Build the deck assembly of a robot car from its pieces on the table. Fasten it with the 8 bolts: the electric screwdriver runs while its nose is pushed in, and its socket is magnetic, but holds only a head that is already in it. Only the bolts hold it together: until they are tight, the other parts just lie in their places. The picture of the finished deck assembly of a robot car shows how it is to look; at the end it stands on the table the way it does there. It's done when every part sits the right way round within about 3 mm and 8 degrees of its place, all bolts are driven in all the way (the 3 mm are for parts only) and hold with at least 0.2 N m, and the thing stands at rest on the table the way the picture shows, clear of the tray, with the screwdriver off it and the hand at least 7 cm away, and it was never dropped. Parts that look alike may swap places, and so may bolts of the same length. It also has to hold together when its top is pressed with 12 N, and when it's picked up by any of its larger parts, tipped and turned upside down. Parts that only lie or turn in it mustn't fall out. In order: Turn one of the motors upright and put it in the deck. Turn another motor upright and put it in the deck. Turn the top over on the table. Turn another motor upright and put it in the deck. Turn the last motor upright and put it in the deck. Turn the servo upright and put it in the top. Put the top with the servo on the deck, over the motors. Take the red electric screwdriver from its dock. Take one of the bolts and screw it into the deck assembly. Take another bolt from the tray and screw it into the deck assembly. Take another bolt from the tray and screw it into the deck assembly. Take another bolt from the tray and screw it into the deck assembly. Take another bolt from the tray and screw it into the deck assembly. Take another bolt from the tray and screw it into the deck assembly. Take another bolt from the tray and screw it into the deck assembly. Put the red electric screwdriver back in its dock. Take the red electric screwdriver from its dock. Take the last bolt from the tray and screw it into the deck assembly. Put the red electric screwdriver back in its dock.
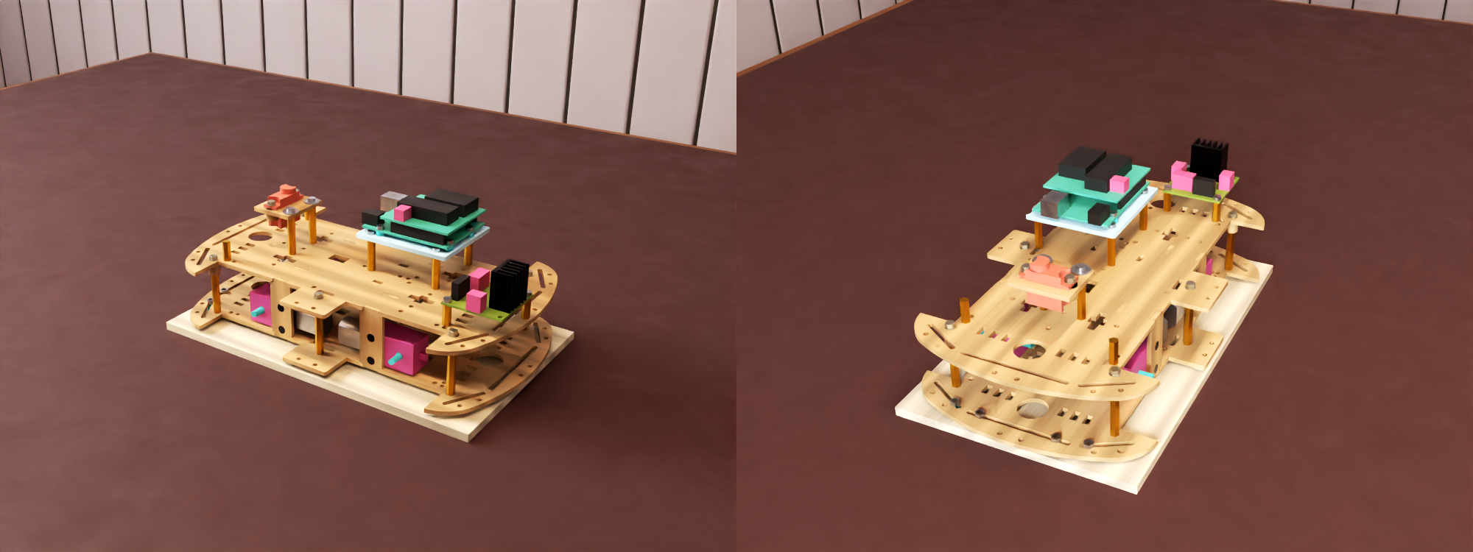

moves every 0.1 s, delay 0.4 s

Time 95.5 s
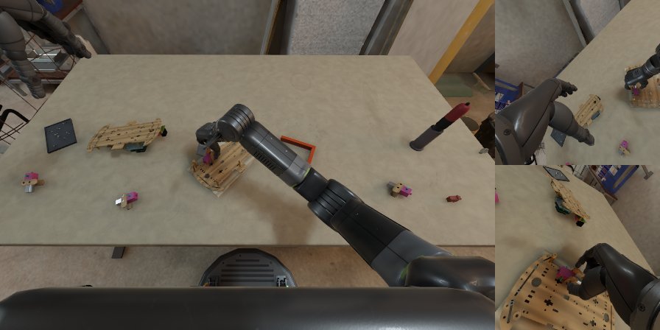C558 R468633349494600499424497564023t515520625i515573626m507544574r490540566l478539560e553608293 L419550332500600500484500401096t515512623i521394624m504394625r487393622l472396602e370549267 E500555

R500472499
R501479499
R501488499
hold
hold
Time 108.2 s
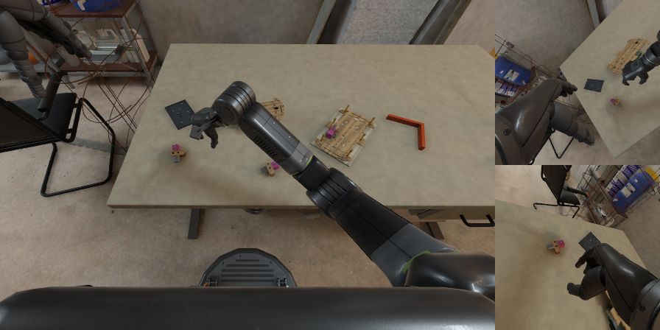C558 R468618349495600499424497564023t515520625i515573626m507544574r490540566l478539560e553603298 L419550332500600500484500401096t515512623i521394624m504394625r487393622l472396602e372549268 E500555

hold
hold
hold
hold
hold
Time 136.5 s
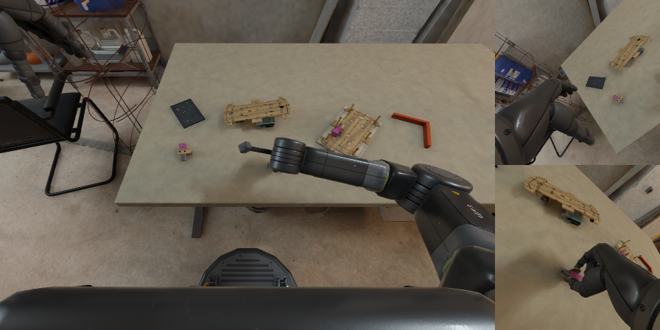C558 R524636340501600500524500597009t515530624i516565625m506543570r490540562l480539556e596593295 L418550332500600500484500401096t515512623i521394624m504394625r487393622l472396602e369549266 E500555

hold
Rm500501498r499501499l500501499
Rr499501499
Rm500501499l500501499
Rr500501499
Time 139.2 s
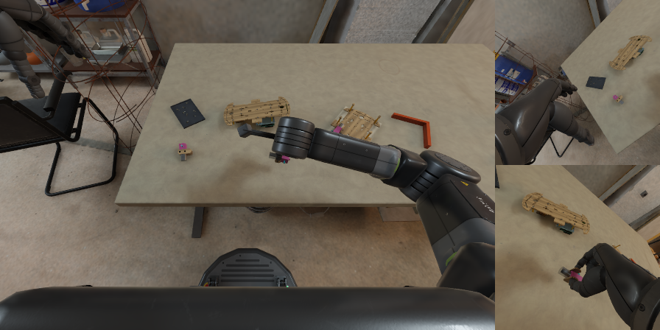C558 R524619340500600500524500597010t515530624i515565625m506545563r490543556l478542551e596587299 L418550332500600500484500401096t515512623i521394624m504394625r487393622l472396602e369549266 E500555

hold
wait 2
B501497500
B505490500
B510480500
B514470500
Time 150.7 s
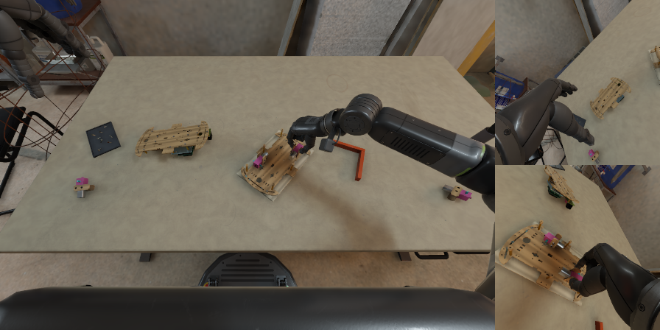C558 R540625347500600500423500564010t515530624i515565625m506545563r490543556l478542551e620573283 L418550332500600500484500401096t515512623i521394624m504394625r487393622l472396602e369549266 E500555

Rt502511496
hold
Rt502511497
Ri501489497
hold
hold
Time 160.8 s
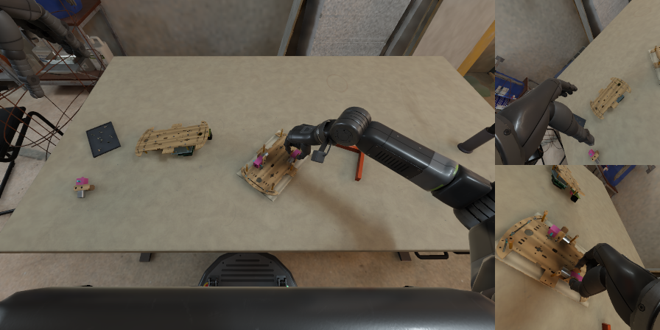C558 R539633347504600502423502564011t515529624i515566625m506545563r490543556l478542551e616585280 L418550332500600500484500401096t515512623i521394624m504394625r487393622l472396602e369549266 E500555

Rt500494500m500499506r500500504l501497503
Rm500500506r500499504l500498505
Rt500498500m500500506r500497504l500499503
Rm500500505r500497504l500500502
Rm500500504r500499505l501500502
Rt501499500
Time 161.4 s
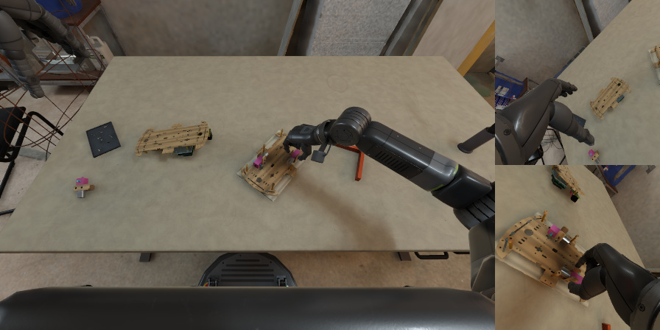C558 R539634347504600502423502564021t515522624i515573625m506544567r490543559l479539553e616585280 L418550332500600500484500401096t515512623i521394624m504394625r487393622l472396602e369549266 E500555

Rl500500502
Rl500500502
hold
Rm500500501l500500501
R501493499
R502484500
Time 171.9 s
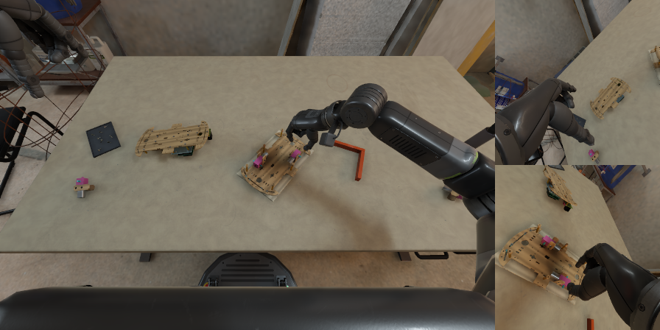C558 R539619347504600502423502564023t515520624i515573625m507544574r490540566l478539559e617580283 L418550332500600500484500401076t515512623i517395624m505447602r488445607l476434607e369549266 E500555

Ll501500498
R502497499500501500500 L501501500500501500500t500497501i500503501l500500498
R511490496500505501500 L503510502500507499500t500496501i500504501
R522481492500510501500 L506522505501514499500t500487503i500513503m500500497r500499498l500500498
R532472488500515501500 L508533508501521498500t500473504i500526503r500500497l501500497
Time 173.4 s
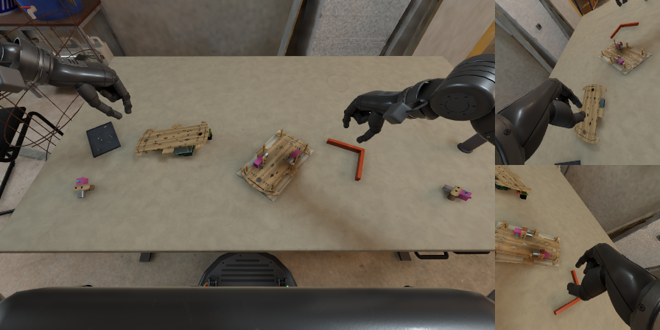C558 R570592337501600501463499593023t515520624i515573625m507544574r490540566l478539559e634562262 L425583340507600500424506435000t516464625i517443626m506456571r490460563l479461557e368560261 E500555

L510542511501525498500t500495500
L508535509501521498500
L506525506501516498500t501491498i501508498m500500499r500500499l500500499
L503512502t502482494i503517494m500500497r500500497l500500497
R500499499 L501503500501503500500t503477490i504522490m500500497
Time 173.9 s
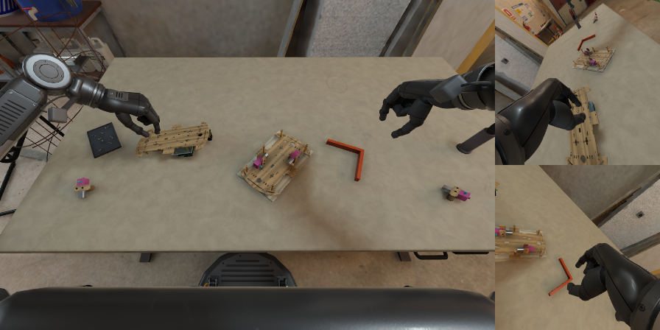C558 R582582333499600500483500598023t515520624i515573625m507544574r490540566l478539559e638553251 L431607346511599498403510476005t515468625i515438625m506457574r490460566l479461560e375572272 E500555

Lt502484493i503514494m500500497r500500497l501500497
Lt501487495i501512495m500500497r500500497l501499498
Lt501489495i499511495m500500497l501499498
Lt501490496i500510496m500500497r500500497l500500498
Lt500507502i499495502m500500503r500500502l500500502
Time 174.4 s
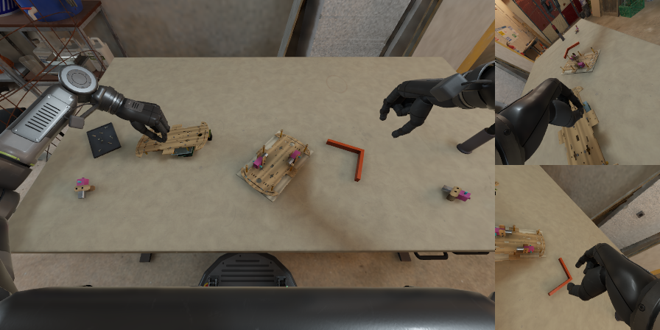C558 R582582333500600500483500598023t515520624i515573625m507544574r490540566l478539559e637553251 L433616348513599497401513495000t516457622i519448623m506456571r491460563l479461557e382579279 E500555

Ll500501503
hold
Lm500500502r499500502l500500502
Lm500500502r499500502l500500502
L500500500m500500502r500500502
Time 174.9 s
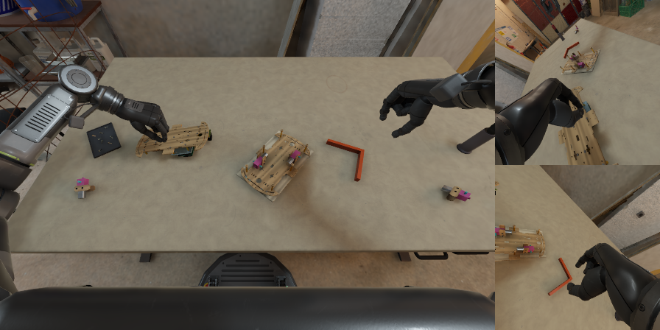C558 R582582333500600500483500598023t515520624i515573625m507544574r490540566l478539559e637553251 L433616348513599497401513495000t515460623i517445624m506457570r491460561l479460556e382578279 E500555

Lm500500502r500500502l500500501
Ll500500501
hold
hold
hold
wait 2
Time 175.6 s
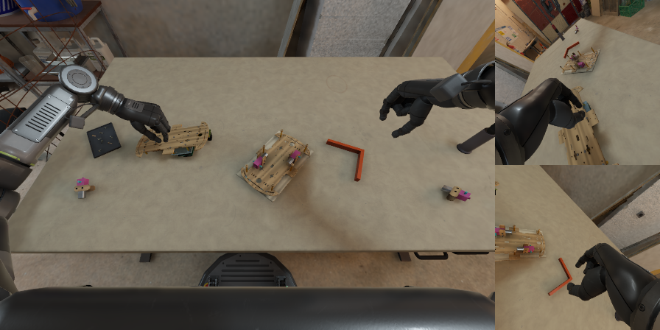C558 R582582333500600500483500598023t515520624i515573625m507544574r490540566l478539559e637553251 L433616348513599497401513495000t515464624i516442625m506457574r490460566l478461560e382579279 E500555

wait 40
L499501499
L499510499
L498520499
L498526499
L498525499
L499520498
L499513496501501500500e497502496
L498509493503501498500
L497507490504502497500
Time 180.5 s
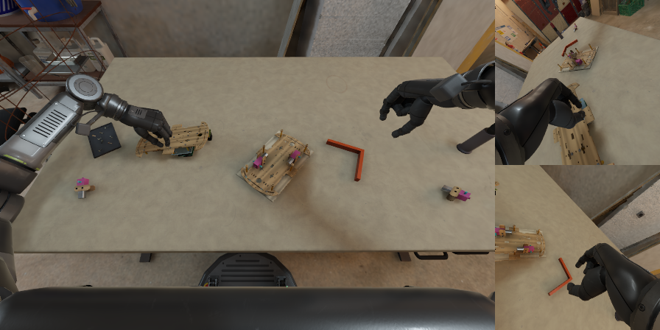C558 R582582333500600500483500598023t515520624i515573625m507544574r490540566l478539559e637553251 L432623348513599497401513495000t515464624i516442625m506457574r490460566l478461560e382581278 E500555

L497507489505502496500
L497507489505503496500
L497508489505503496500
L498508489505504496500
L499508489505504498500t500495499i500504499m500500499r500500499l501500499
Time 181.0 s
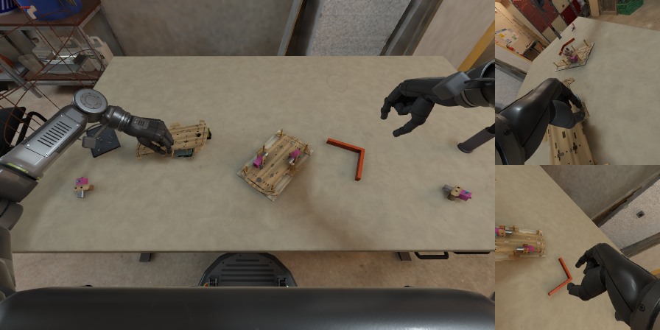C558 R582581333500600500483500598023t515520624i515573625m507544574r490540566l478539559e637553251 L432630345515599500401515497000t515464624i516442625m506457574r490460566l478461560e381582274 E500555

L500509489506505501500t501491497i501509497m500500497r500500497l501500497
L501510490506504504500t500501500i500499500m500500501r500500501l501500500
L502510491506504507500t499505501m500500501r500500501l500500501
L503510492507504510500
L503508492507503511500i499498501
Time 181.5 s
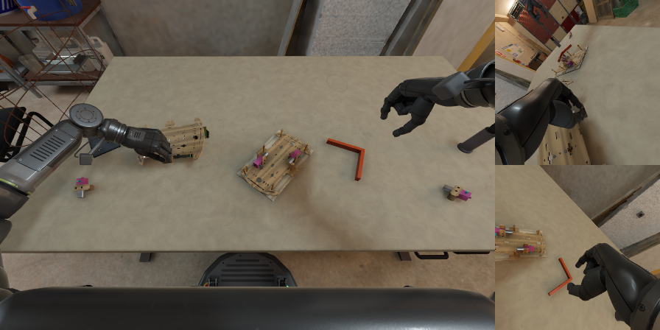C558 R582581333500600500483500598023t515520624i515573625m507544574r490540566l478539559e638553251 L431634340521597508402521505000t515463624i516443625m506457574r490460566l479461559e378584268 E500555

L503499493505501510500t499503501
L501488494504500507500
L500476494502500504500
L499469493t500499500
L499468493
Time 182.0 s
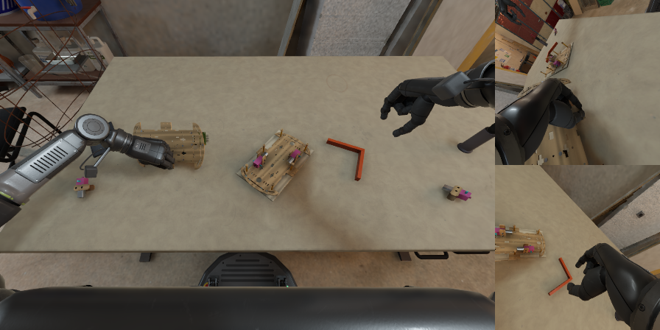C558 R582581333500600500483500598023t515520624i515573625m507544574r490540566l478539559e637553251 L431639336509598518401506513000t515463624i516443625m506457574r490460566l479461559e376583264 E500555

L499473494
L500484497
L500493499
L500498500
hold
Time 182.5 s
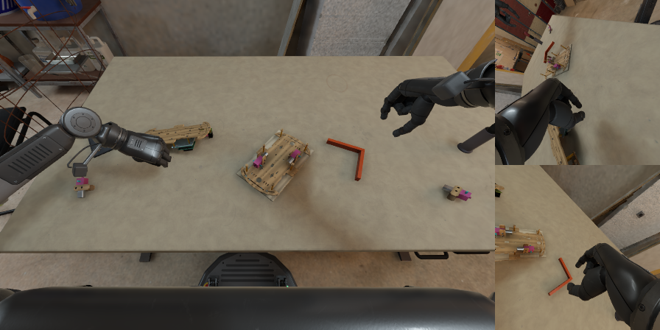C558 R582581333500600500483500598023t515520624i515573625m507544574r490540566l478539559e637553251 L431628333502598521401499513000t515464624i516442625m506457574r490460566l479461559e372577261 E500555

hold
hold
hold
hold
hold
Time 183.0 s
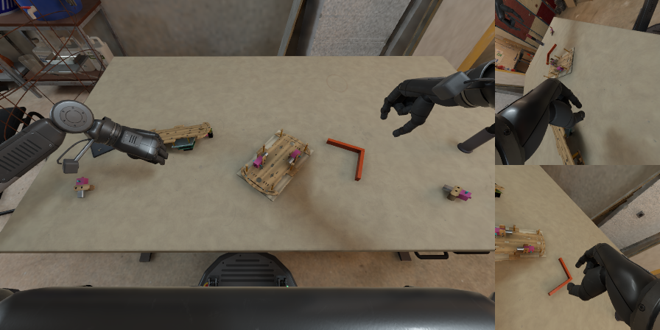C558 R582581333500600500483500598023t515520624i515573625m507544574r490540566l478539559e638553251 L431624332502598521401499513000t515464624i516442625m506457574r490460566l479461559e371575261 E500555

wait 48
L500498500500499500500
L497490500499490499500
L494480501498479498500
L491473501497471497500
L490470501496469497500
L490468501496467497500
L491469502496467497500
L491468502496467496500
L491467502496467496500
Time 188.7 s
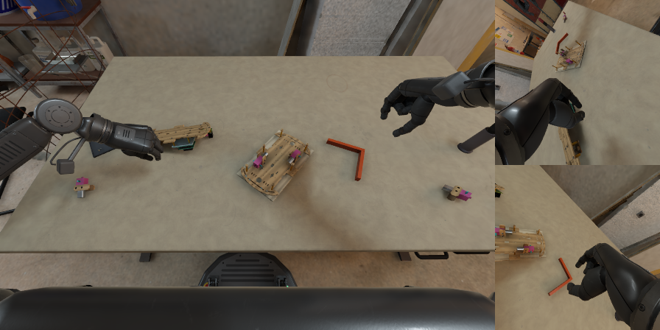C558 R582581333500600500483500598023t515520624i515573625m507544574r490540566l478539559e638553251 L429617332499598519401501489000t515464624i516442625m506457574r490460566l479461559e369570256 E500555

L492468502495468497500
L492468502495467497500
L491469502496467497500
L490469501496468497500
L491472501496470497500e501498508
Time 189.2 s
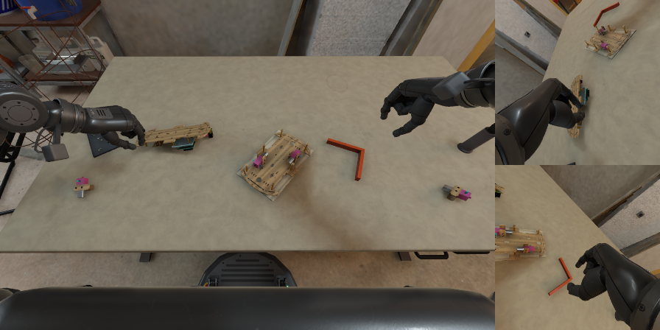C558 R582581333500600500483500598023t515520624i515573625m507544574r490540566l478539559e638553251 L424601332497599510423504436000t515464624i516442625m506457574r490460566l479461559e365559249 E500555

L493475502497474497500
L495485502498484499500
L498494501
hold
hold
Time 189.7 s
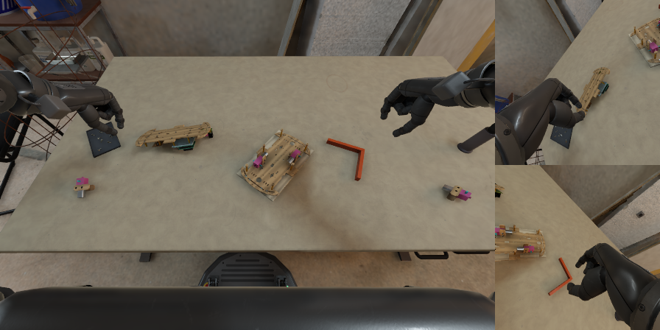C558 R582581333500600500483500598023t515520624i515573625m507544574r490540566l478539559e638553251 L420586332499600501469501405000t515464624i516442625m506457574r490460566l479461559e365556250 E500555

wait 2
B500500501
B500500508
B500500518
B499499529
B499499538
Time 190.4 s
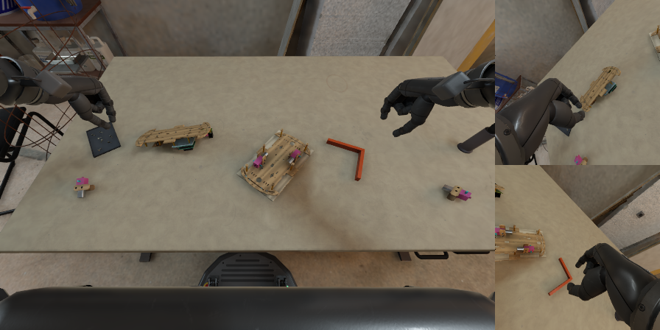C558 R582581333500600500483500598023t515520624i515573625m507544574r490540566l478539559e638553251 L419582333500600500483500401000t515464624i516442625m506457574r490460566l479461559e365556253 E500555

B499499547
B499499555
B499499563
B499499568
B499499574
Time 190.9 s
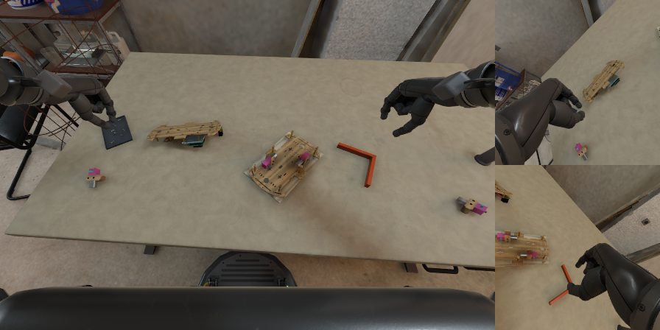C558 R582581333500600500483500598023t515520624i515573625m507544574r490540566l478539559e638553251 L419582333500600499483499402000t515464624i516442625m506457574r490460566l479461559e365556252 E500555

B499499577
B499499579
B499499580
B499498579
B499498576
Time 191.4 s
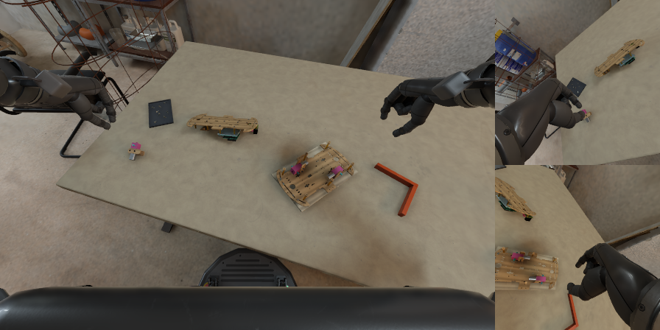C558 R582581333500600500483500598023t515520624i515573625m507544574r490540566l478539559e638553251 L419582333500600500483499402000t515464624i516442625m506457574r490460566l479461559e365556252 E500555

B499499573
B499499566
B499499559
B499499553
B499500544
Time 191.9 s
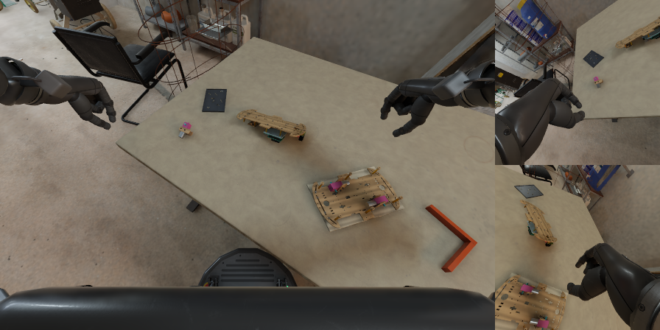C558 R582581333500600500483500598023t515520624i515573625m507544574r490540566l478539559e638553251 L419582333500600500483500402000t515464624i516442625m506457574r490460566l479461559e365556252 E500555

B500500535
B500499524
B500499514
R501500500
hold
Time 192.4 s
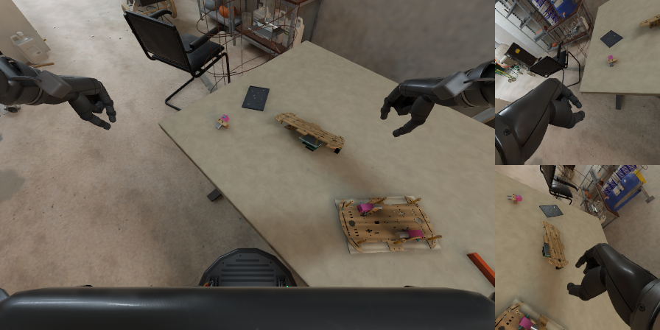C558 R582581333500600500483500598023t515520624i515573625m507544574r490540566l478539559e637553251 L419582333500600500483500402000t515464624i516442625m506457574r490460566l479461559e365556252 E500555

hold
hold
hold
hold
hold
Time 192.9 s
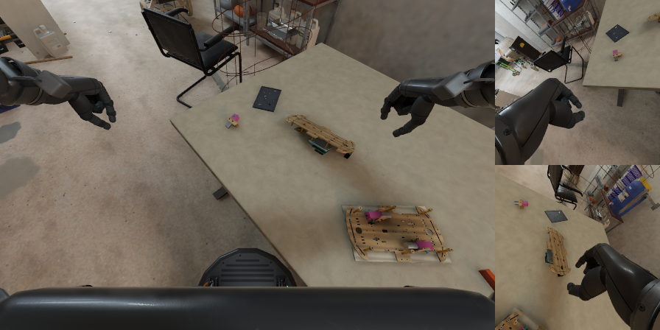C558 R582582333500600500483500598023t515520624i515573625m507544574r490540566l478539559e637553251 L419582333500600500483500402000t515464624i516442625m506457574r490460566l479461559e365556252 E500555

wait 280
R498501502500499500500
R493507509499495500500t500505499i501494499m500500499
R487515518498491501500t501514498i502486497m500500497r500500497l501500498
R481522526497487502500t502525493i503475492
R477527531497484502500t502524492i503477492m500500497r500500497l501501497
R475530532497483502500t502524490i503479491m500500497r500500497
R475529531498483502500t501514495i502488496m500500497r500500497l501500498
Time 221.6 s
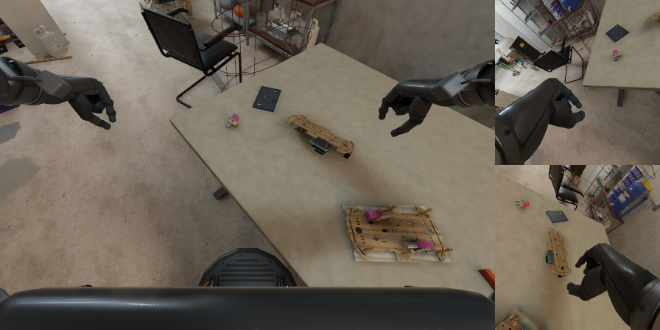C558 R581583334500600500480500598021t515521624i515572625m507544574r490540566l478539559e637554253 L419582333500600500483500402000t515464624i516442625m506457574r490460566l479461559e365556253 E500555

R474529530498483502500t502519492i502483492m500500497r500500497l500500498
R474528530498483501500t502517493i502484493m500500497r500500497l500500498
R475527530498484501500t503522490i503479489m500500497l500500498
R477524528498485502500t503520491i504481491m500500497r500501497l500501498
R481519522498488502500t503522490i504479489m500500497l500501498
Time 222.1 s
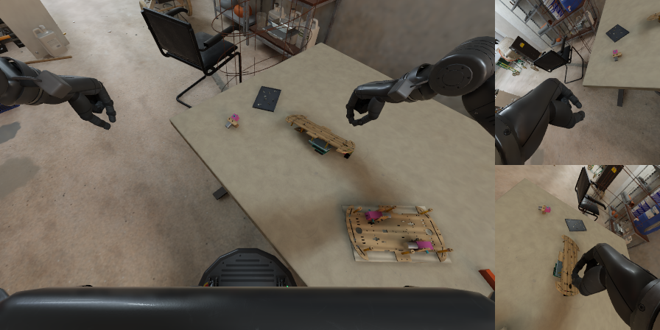C558 R570596348497600493454505589000t516542620i519551621m507544569r490540561l479540555e629567270 L419582333500600499483499402000t515464624i516442625m506457574r490460566l479461559e365556252 E500555

R487512515499492501500t503521490i504480489m500501498
R494505507500496500500t503520491i504481490m500501498r499501499l500501499
Rt503517493i503483492
Rt503515494i503485494r500502499
Rt502514494i502486494
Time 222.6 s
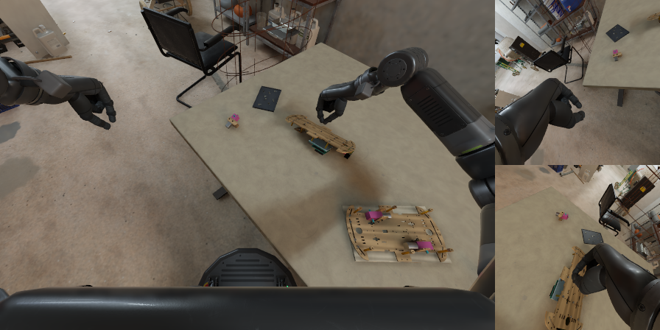C558 R557610362497599488432507573000t515542621i517551622m507544564r490541557l479541552e616576287 L419582333500600499483499402000t515464624i516442625m506457574r490460566l479461559e365556252 E500555

Rt502512495i502488495
Rt500494503i499506503m499499512r500497510l501497509
Rr500497510
hold
Ri500502500
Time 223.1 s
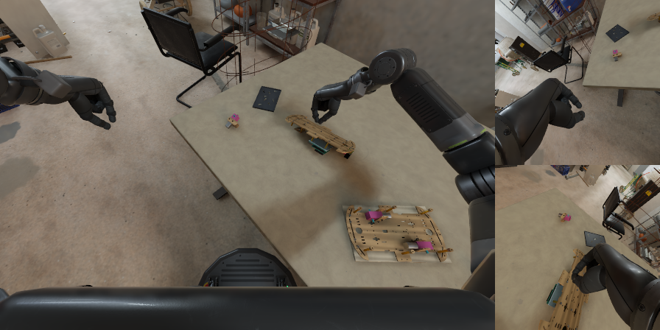C558 R556611364497599487429507570000t515542622i517551623m507545562r490543556l478542551e614577289 L419582333500600499483499402000t515464624i516442625m506457574r490460566l479461559e365556252 E500555

hold
hold
hold
hold
hold
hold
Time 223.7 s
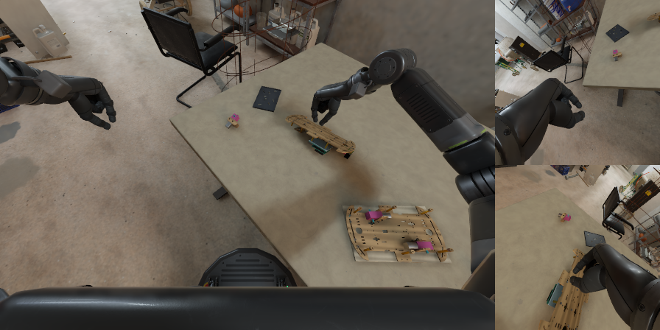C558 R556611364497599487429507570000t515536625i516557625m506544574r490540566l479539560e614577289 L419582333500600499483499402000t515464624i516442625m506457574r490460566l479461559e365556252 E500555

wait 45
R501503499
R501514499
R501523499
R500526499
R499524499500500499500
R498517499
R496512497501501498500
R494507496501501497500
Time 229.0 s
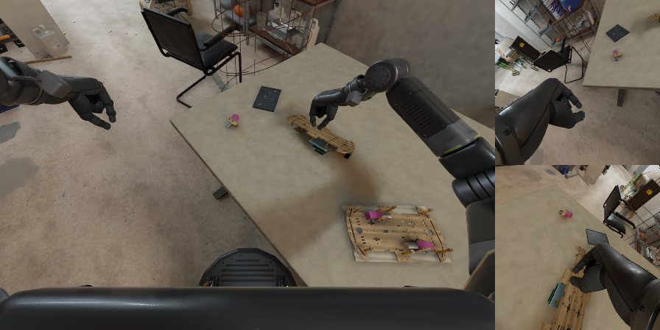C558 R556617364497599487429507570000t515536625i516557625m506544574r490540566l479539560e613579288 L419582333500600499483499402000t515464624i516442625m506457574r490460566l479461559e365556252 E500555

R492506494501501496500
R491505494501501496500
R491506494500501496500e499499502
R491506494500501496500
R492506494500502496500
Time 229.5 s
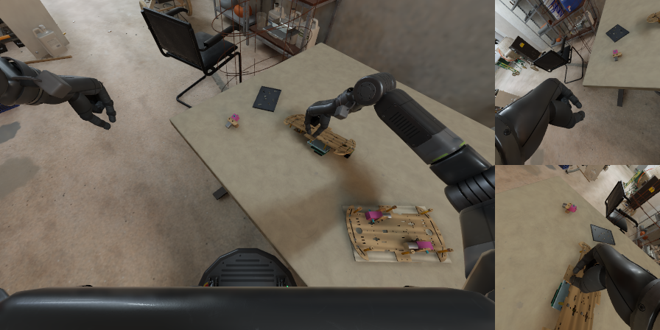C558 R554625363501599488430509571000t515536625i516557625m506544574r490540566l479539560e612583287 L419582333500600499483499402000t515464624i516442625m506457574r490460566l479461559e365556252 E500555

R492507494501502495500
R492507495501502495500
R492507495500502495500
R492507495500502495500
R492507494501503494500
